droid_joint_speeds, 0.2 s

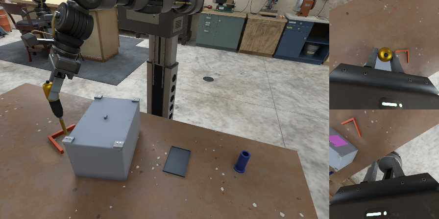R joints 112 59 -107 120 -72 11 -16, 470 -333 358, 11 21 -97, -19 -96 -23, 39. L joints 95 3 -90 20 -67 7 81, 802 155 379, 42 -22 -88, -47 -88 0, 34. Torso joints 848. Base. Camera 1058 660 678, -72 -38 -58, -50 87 5

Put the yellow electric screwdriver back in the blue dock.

[0.00, 0.00, 0.00, 0.00, 0.00, 0.00, 0.00, 0.64, 0.00, 0.01, 0.02, 0.03, 0.00, -0.03, 0.01, 1.00, 0.000, 0.000, 0.000, 0.00]
